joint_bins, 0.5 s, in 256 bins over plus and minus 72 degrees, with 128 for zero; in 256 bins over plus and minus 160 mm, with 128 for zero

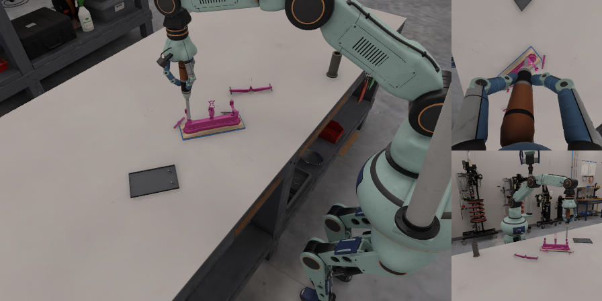R joints -16 46 49 -2 78 35, 611 174 230, -3 0 -100, 95 -33 -3, 22, tips 0 -25 145, 15 7 144, -14 6 144. Torso joints 253. Base. Camera -13 787 836, 42 -55 -73, -80 -60 -1

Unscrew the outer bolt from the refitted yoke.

126 128 129 125 127 44 13 128 128 128 128 128 128 128 128 128 128 128 128 128
